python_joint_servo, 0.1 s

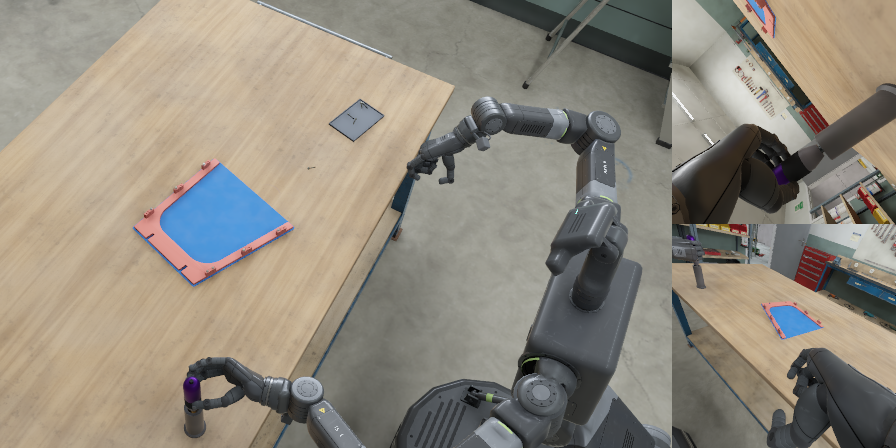R joints 99 79 -77 114 103 -61 20, 456 -274 194, -12 32 -94, 94 35 0, 29, tips 16 17 107, 16 77 107, 6 44 74, -10 40 66, -21 39 59. L joints 86 67 -92 96 -16 -45 16, 667 470 178, 63 78 -3, -78 63 3, 28, tips 16 -25 124, 22 -67 125, 4 -68 125, -12 -67 122, -28 -82 110. Torso joints 191. Base. Camera 299 980 1631, 17 -57 -80, -89 -43 12
right.servo_j([1.723, 1.386, -1.343, 1.992, 1.792, -1.067, 0.353])
right.gripper.move(0.029)
right.move_thumb(0.016, 0.017, 0.107)
right.move_index(0.016, 0.077, 0.107)
right.move_middle(0.006, 0.044, 0.074)
right.move_ring(-0.010, 0.040, 0.066)
right.move_little(-0.021, 0.039, 0.059)
left.servo_j([1.500, 1.162, -1.598, 1.678, -0.286, -0.787, 0.271])
left.gripper.move(0.028)
left.move_thumb(0.016, -0.025, 0.124)
left.move_index(0.022, -0.067, 0.125)
left.move_middle(0.004, -0.068, 0.125)
left.move_ring(-0.012, -0.067, 0.122)
left.move_little(-0.028, -0.082, 0.110)
torso.move(0.191)
base.move(0.000, 0.000, 0.000)

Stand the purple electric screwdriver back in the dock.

right.move_ring(-0.010, 0.040, 0.065)
left.servo_j([1.485, 1.158, -1.598, 1.673, -0.305, -0.790, 0.288])
left.gripper.move(0.013)
left.move_thumb(0.017, -0.056, 0.113)
left.move_index(0.020, -0.046, 0.118)
left.move_middle(0.005, -0.061, 0.123)
left.move_ring(-0.012, -0.063, 0.120)
